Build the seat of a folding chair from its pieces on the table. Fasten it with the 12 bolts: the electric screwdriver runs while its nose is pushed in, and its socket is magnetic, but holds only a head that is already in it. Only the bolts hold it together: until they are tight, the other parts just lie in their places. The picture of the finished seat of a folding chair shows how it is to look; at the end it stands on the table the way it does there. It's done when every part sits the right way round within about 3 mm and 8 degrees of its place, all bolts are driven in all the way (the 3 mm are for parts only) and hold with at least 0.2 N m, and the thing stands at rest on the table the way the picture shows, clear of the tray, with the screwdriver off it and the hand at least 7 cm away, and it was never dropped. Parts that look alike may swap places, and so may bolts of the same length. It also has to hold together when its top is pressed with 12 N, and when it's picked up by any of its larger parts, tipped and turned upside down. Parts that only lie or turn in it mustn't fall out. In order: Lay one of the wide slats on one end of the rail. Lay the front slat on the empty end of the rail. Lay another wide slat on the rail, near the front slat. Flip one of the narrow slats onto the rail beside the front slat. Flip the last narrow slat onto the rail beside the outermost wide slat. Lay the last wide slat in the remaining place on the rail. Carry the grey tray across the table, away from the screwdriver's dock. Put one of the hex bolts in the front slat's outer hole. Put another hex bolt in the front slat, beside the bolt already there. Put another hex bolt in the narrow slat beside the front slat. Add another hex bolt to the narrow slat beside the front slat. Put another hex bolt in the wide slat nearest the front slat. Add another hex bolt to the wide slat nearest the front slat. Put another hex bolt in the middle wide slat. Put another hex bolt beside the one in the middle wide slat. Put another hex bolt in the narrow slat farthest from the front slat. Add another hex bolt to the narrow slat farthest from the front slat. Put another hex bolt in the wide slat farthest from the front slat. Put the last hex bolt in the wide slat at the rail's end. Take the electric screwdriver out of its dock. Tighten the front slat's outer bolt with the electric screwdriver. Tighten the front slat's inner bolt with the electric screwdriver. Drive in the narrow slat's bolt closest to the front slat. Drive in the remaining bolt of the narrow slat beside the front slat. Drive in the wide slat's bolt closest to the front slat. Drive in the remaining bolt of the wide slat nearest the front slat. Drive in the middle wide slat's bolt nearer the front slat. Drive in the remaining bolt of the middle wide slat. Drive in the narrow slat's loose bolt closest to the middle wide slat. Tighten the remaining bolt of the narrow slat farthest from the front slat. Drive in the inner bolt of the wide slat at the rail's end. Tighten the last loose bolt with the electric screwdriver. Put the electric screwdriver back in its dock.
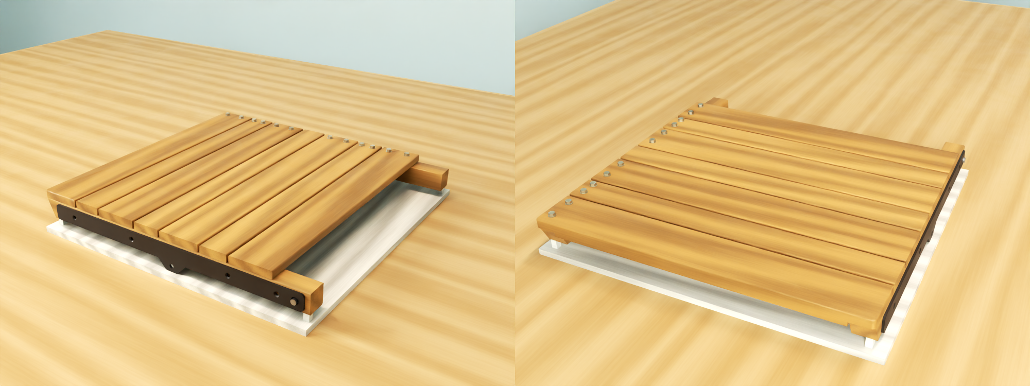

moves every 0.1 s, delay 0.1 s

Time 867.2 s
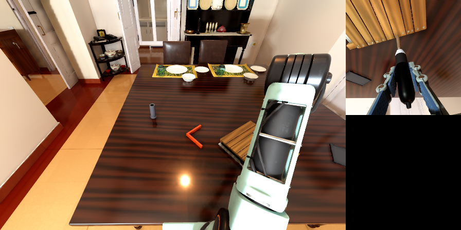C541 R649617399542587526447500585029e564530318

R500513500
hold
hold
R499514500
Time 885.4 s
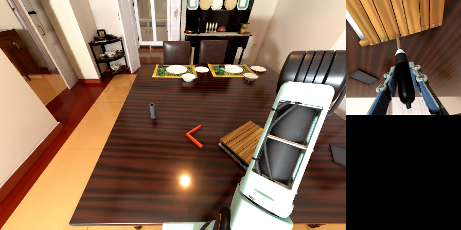C541 R657619387542587526447500585029e568527313

hold
hold
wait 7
R500509500
R500501500
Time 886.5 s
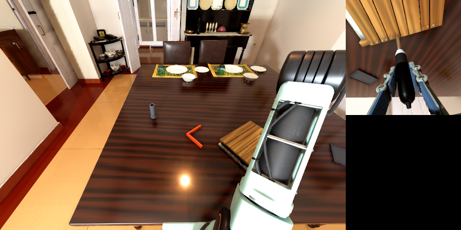C541 R657619387542587526447500585029e567527313

R500494500
R500489499
R503489496
R506491490
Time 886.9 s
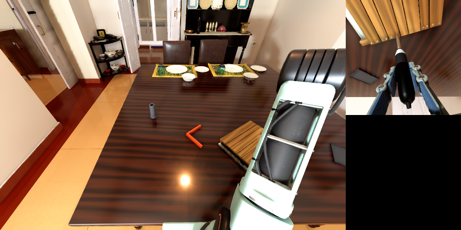C541 R657616386541587526447500585029e567526311

R507499489
R506502491
R504501494
R502500497
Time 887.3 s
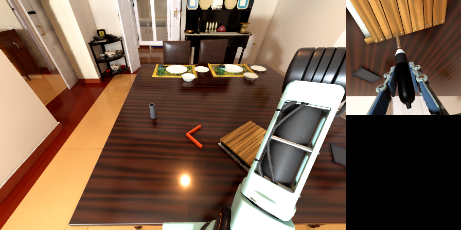C541 R659615383541587526447500585029e568525309

hold
hold
hold
hold
